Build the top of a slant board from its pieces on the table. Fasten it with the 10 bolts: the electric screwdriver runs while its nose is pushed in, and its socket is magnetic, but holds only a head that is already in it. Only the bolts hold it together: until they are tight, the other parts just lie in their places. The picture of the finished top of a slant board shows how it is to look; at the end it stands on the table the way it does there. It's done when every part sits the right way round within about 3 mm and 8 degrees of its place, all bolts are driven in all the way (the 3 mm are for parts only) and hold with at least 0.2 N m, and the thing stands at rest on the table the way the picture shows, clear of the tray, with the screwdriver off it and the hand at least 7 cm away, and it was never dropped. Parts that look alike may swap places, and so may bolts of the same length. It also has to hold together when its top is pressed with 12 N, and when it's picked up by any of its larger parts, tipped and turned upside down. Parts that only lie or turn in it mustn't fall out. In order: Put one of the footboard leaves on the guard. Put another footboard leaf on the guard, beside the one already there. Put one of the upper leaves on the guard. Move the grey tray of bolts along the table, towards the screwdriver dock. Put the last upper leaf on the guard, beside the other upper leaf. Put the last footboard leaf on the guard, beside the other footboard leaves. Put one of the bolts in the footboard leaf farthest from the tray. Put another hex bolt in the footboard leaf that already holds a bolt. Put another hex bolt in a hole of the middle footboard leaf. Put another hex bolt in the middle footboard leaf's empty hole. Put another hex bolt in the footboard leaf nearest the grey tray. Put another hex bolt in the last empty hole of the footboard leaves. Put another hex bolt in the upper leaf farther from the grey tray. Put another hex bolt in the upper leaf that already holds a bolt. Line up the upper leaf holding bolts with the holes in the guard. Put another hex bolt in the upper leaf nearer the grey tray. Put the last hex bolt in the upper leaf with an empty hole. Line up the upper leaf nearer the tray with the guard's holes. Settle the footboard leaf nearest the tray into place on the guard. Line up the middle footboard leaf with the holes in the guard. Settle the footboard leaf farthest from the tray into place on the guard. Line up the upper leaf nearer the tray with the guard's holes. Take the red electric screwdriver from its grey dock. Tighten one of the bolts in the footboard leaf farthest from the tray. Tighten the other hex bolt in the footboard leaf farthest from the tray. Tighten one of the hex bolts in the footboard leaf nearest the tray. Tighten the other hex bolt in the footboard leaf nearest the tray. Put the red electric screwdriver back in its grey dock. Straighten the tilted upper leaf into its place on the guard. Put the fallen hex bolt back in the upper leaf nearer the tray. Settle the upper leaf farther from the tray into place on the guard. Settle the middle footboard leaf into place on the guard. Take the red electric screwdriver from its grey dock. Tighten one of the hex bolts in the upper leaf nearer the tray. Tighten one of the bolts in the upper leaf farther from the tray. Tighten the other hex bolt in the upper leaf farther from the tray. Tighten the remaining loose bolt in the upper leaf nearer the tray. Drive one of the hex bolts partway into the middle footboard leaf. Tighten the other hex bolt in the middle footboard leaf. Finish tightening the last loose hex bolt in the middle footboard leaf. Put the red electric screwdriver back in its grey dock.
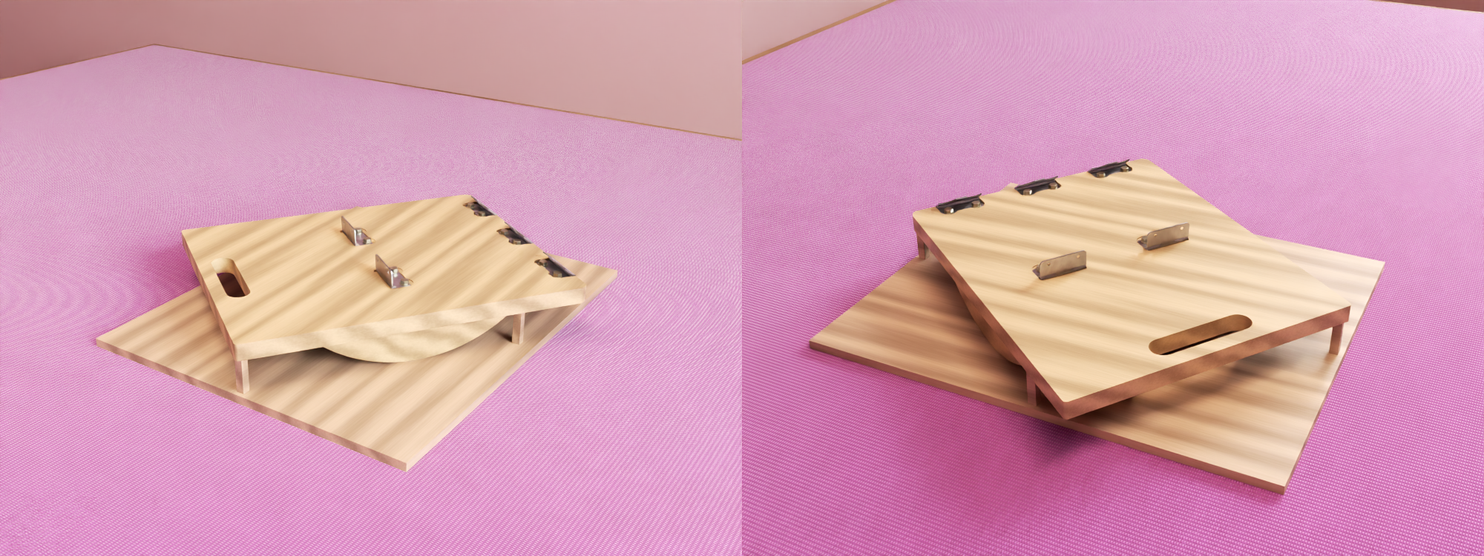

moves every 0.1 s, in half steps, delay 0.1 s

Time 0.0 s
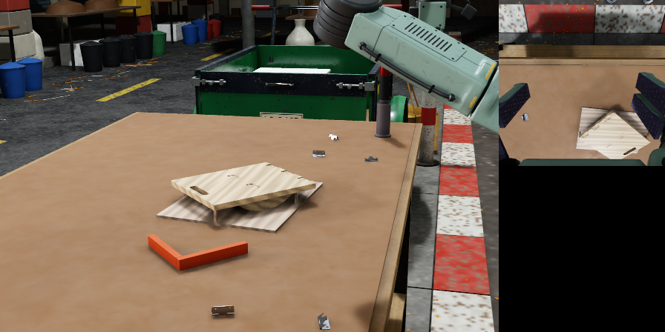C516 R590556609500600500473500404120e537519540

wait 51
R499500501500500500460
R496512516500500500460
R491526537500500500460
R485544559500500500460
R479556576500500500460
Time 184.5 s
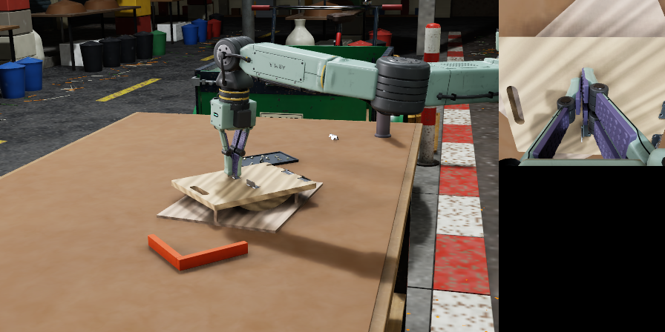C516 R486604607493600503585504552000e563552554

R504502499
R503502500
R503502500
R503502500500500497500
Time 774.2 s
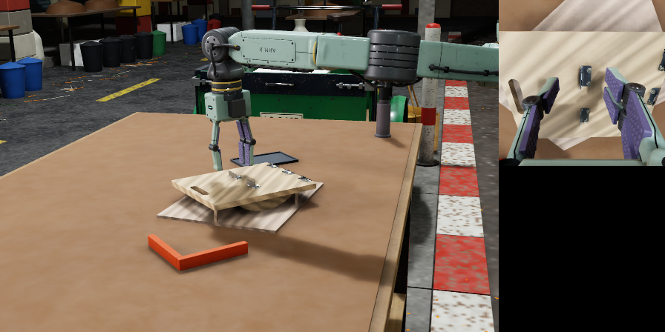C516 R486600607504600499585497552058e560540560

R501516499507500502460
R501520499506500500464
R500516500
hold
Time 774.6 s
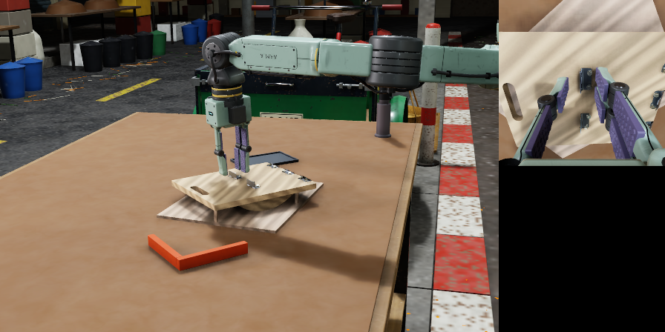C516 R486603607505600503585495552029e561542559

R500504500
R500500500500500500484
hold
hold
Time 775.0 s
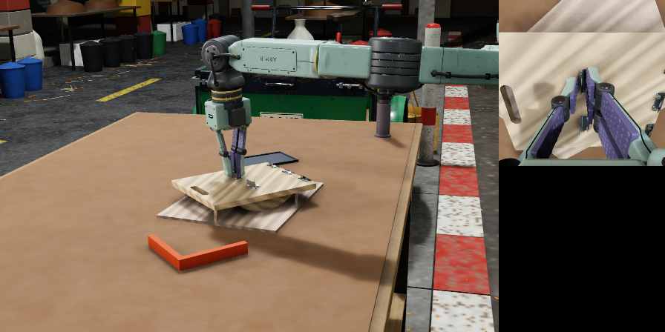C516 R486604607505600503585495552006e561543559

hold
hold
hold
hold
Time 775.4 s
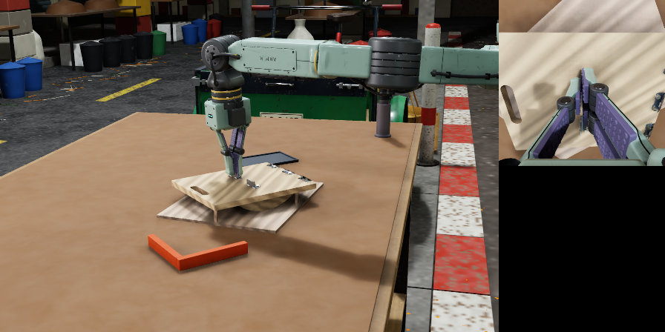C516 R486604607505600503585495552000e561543559

hold
hold
hold
hold
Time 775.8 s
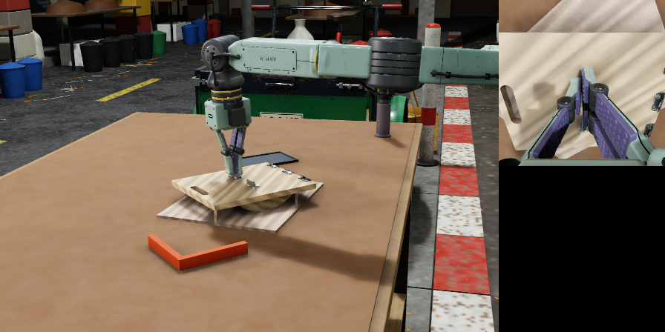C516 R486604607505600503585495552000e561543559

hold
hold
hold
hold
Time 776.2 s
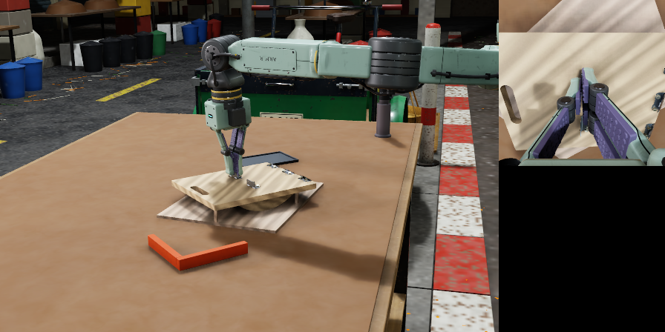C516 R486604607505600503585495552000e561543559

hold
hold
R500500500500500503500
R500500500500500506500
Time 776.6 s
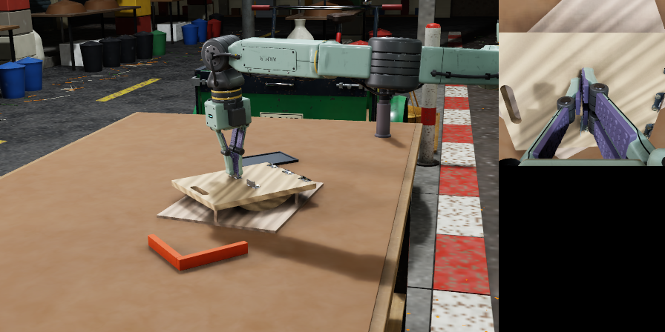C516 R486604607505600503585495552000e561543559

R500498500500500508500
R500498500500500508500
R499498499501500507500
R500498500501500507500
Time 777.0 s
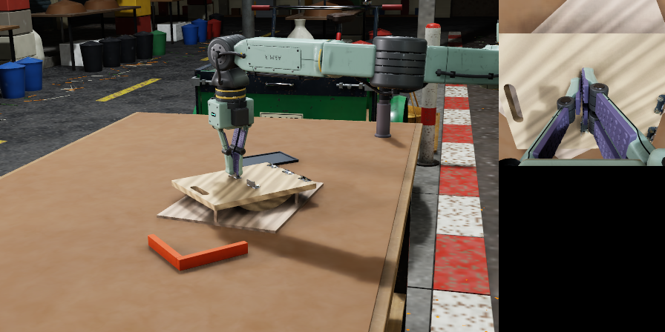C516 R486603607499600503586500552000e562542556

R500498500501500507500
R500498500500500506500
R500500500500500503500
R499504499
